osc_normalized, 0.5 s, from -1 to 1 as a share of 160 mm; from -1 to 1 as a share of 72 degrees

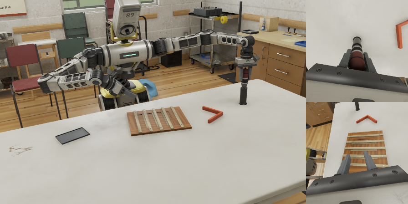R 374 -87 169, 0 81 -59, 100 0 0, 40. L 443 573 161, 0 1 -100, -25 -97 -1, 36. Base. Camera 1743 -519 734, -85 34 -39, 39 92 -5

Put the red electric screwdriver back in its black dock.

[0.000, 0.000, 0.000, 0.000, 0.000, 0.000, 0.27, 0.002, 0.001, -0.017, 0.003, 0.006, -0.004, -0.09, 0.000, 0.000, 0.000]
